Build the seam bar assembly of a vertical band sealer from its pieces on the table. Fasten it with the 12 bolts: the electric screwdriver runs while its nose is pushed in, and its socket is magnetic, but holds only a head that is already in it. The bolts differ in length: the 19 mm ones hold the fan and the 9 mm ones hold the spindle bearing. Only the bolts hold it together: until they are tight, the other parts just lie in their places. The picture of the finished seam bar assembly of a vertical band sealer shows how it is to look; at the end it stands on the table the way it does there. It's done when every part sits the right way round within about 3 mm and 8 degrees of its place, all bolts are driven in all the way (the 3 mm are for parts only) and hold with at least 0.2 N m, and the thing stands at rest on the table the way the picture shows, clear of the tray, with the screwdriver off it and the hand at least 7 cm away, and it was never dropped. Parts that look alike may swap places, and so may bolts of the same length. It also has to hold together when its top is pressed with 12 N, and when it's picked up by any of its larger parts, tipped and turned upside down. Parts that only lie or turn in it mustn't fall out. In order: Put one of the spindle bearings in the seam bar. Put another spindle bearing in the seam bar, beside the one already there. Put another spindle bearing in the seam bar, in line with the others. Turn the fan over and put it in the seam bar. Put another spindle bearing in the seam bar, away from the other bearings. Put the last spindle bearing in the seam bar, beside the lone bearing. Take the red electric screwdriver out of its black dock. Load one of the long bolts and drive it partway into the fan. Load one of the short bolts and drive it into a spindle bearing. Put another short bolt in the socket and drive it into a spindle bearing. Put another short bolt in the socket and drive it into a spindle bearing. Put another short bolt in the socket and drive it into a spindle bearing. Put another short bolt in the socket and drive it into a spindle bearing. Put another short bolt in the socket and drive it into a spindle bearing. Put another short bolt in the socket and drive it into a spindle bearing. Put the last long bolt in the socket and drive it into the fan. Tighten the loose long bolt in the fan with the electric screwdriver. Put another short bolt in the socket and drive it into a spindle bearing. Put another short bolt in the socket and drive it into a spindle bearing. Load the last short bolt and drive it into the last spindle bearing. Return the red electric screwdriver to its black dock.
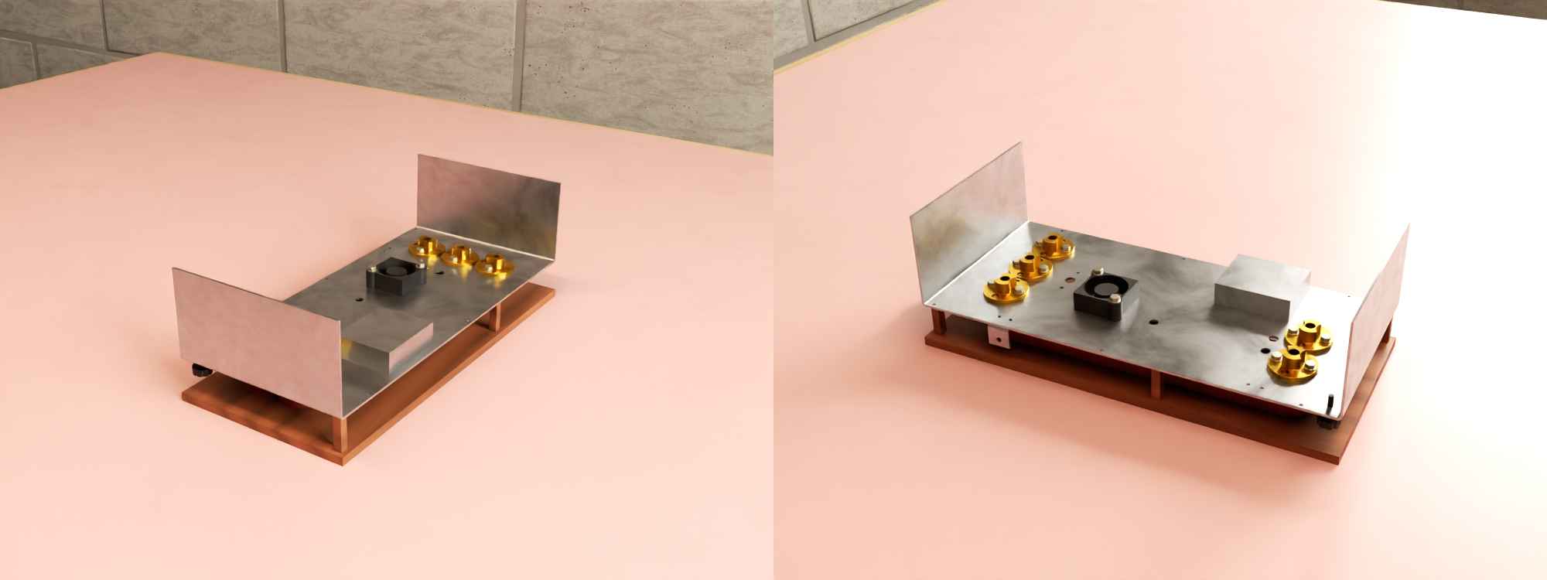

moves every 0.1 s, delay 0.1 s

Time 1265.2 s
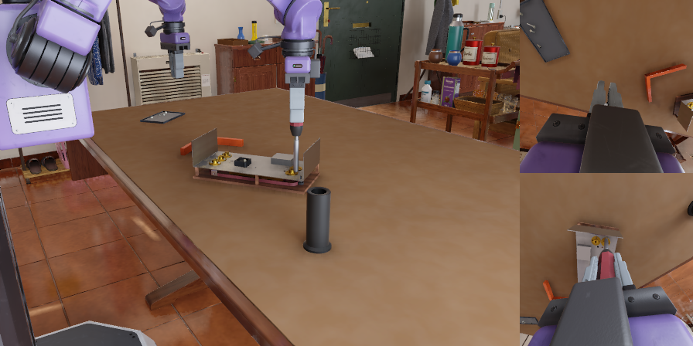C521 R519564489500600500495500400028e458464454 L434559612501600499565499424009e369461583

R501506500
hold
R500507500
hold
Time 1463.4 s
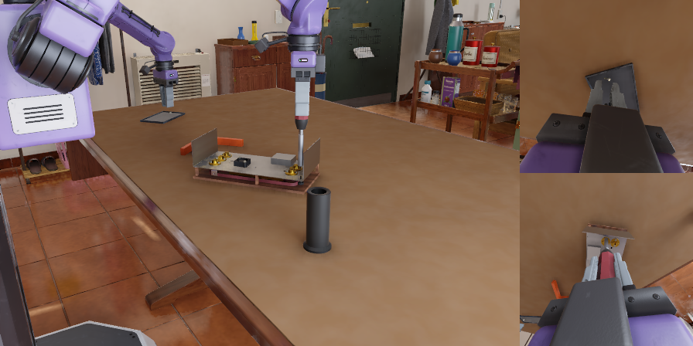C521 R522562496499600500494500400028e460467457 L413594670500600499566499425017e367498613

R499501500
R499500499
R499500498
R500500498
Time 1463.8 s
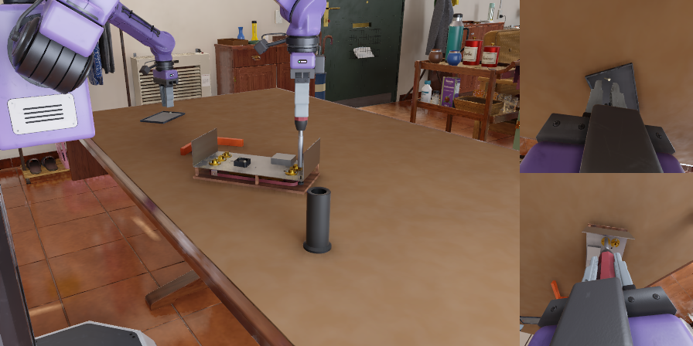C521 R522563496500600500494500400028e459466457 L413594670500600499566499425017e367498613

R501500498
R502500498
R502500499
R502500500
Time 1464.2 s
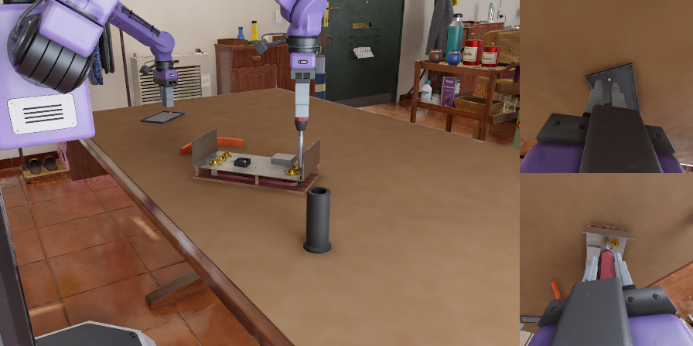C521 R522563495499600501494501400028e460467457 L413594670500600499566499425017e367498613

R501500502
hold
R499500502
hold
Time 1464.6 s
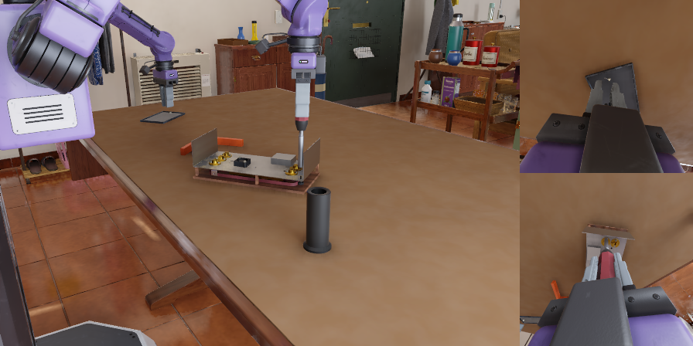C521 R522563496499600500494500400028e460467458 L413594670500600499566499425017e367498613

R500500499
hold
hold
hold
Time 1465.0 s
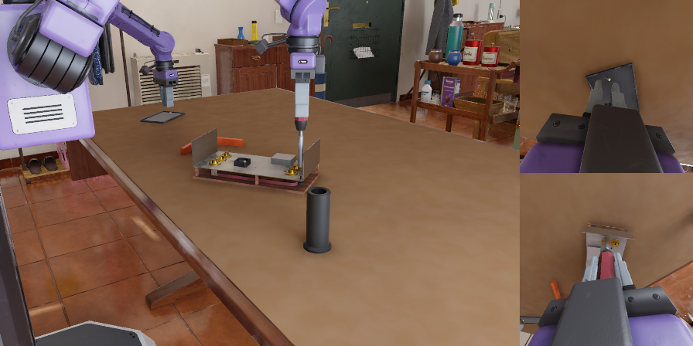C521 R522563496499600500494500400028e460467457 L413594670500600499566499425017e367498613

hold
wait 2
Re495499508
hold
hold
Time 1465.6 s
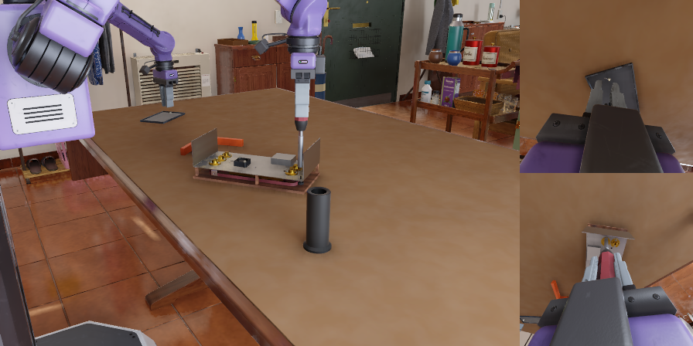C521 R522563496499600500494500400028e459467459 L413594670500600499566499425017e367498613

hold
hold
R500502499
R500505499
R500508499
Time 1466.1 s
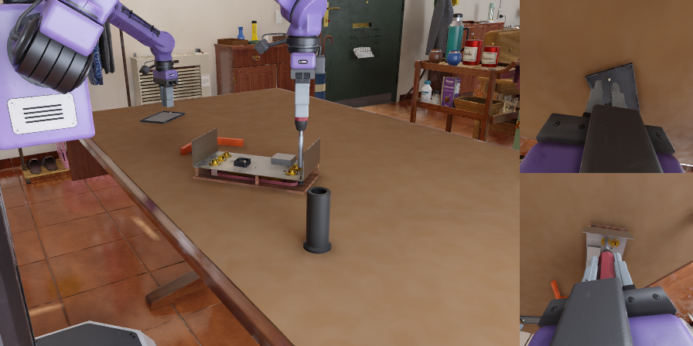C521 R522563496499600500494500400028e459466459 L413594670500600499566499425017e367498613

R501508500
hold
hold
hold
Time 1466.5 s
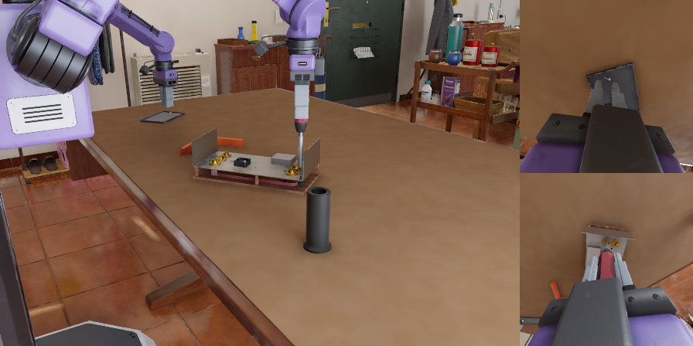C521 R522564496499600500494500400028e459467460 L412594670500600499566499425017e367498613

R501506499
hold
hold
R501506500
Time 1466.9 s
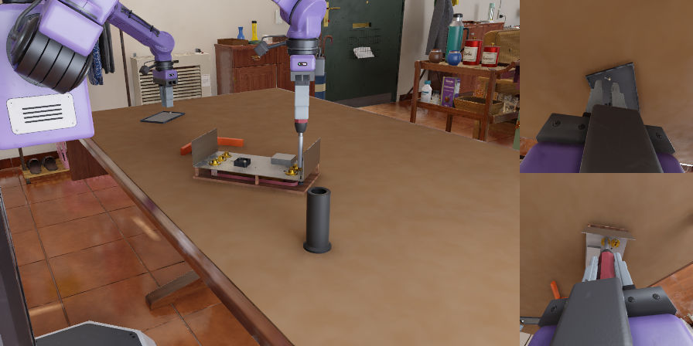C521 R522564496499600500494500400028e459467459 L412594670501600499566499425017e367498613

R501507500
hold
hold
hold
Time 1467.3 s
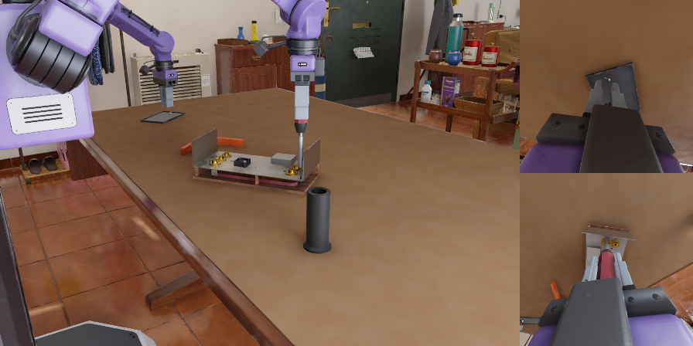C521 R522564496500600500494500400028e459467460 L412594670501600499566499425017e367498613

hold
hold
hold
hold
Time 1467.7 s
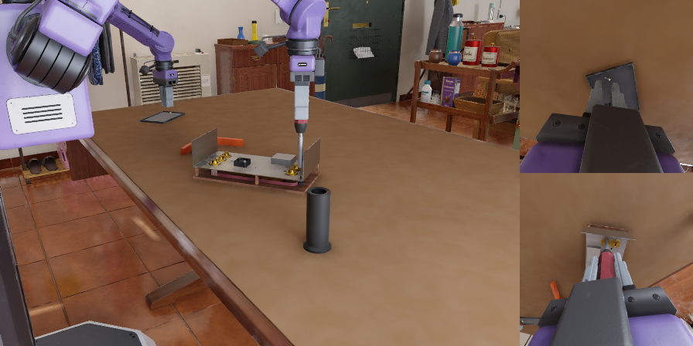C521 R522564496500600500494500400028e459467460 L412594670501600499566499425017e367498613

hold
hold
hold
hold
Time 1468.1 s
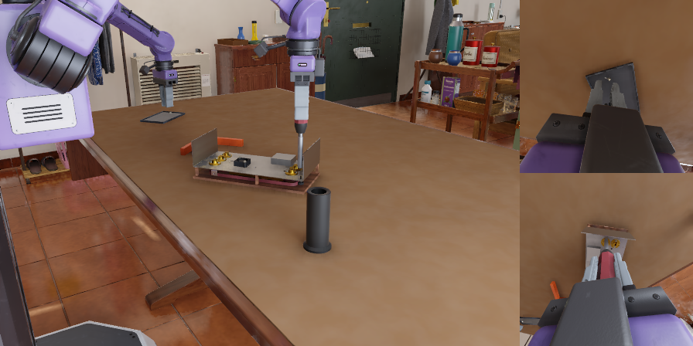C521 R522564496499600500494500400028e459467460 L412594670500600499566499425017e367498613

R501507499
hold
hold
hold
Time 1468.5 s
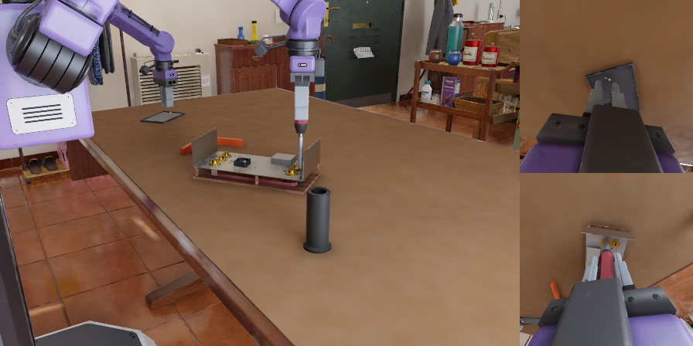C521 R522564496500600500494500400028e459467460 L412594670501600499566499425017e367498613

R501506500
hold
R501506500
hold
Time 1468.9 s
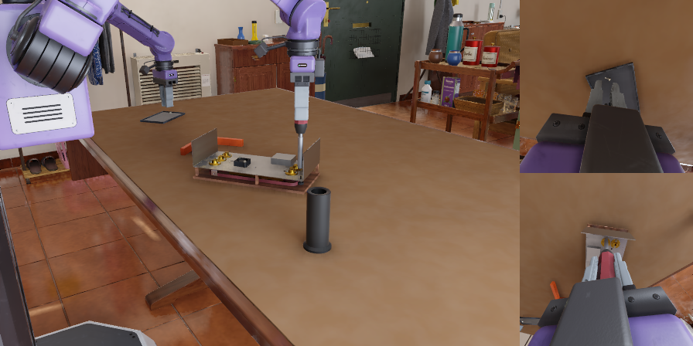C521 R522564496500600500494500400028e459467460 L412594670500600499566499425017e367498613

R501507499
hold
hold
hold
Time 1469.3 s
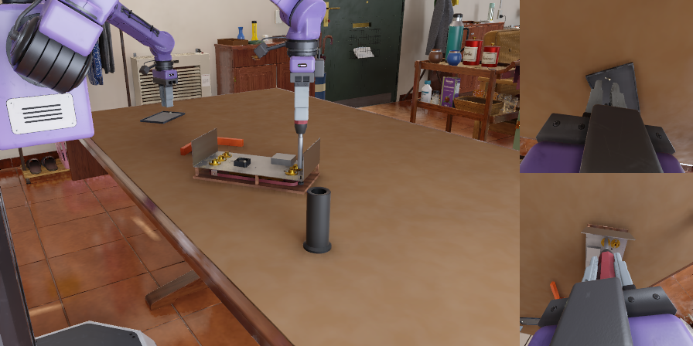C521 R522564496500600500494500400028e460467460 L412594670501600499566499425017e367498613

hold
hold
hold
hold
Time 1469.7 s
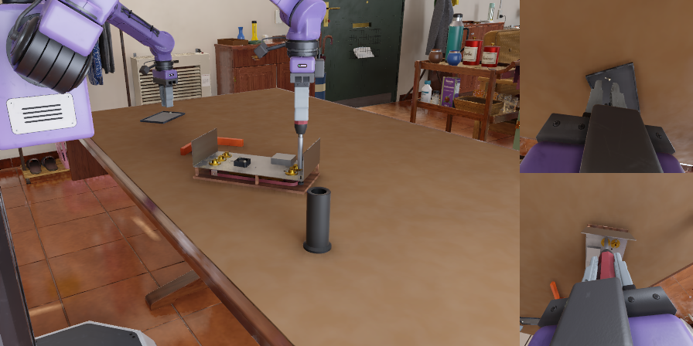C521 R522565496500600500494500400028e460467460 L412594670501600499566499425017e367498613

R501507500
hold
hold
hold
